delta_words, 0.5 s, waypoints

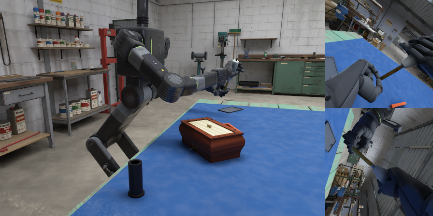R 427 130 1331, 95 10 29, -24 -31 92, 0, tips 17 67 115, 20 78 126, 4 43 122, -12 59 120, -29 66 108. L 354 250 1383, 20 31 -93, -98 -1 -21, 0, tips 17 -41 106, 19 -53 107, 7 -45 63, -10 -43 56, -22 -42 51. Base. Camera 401, 0 24 97, 100 1 0

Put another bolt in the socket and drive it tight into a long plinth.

R left 2 down 3 away 2 cw 1 tipright 1t502519488i500495500m501492496r500500500l500500500 L down 5 away 3 tipaway 0t501499499i501503497m500500500r500500500l500500500 B500500500
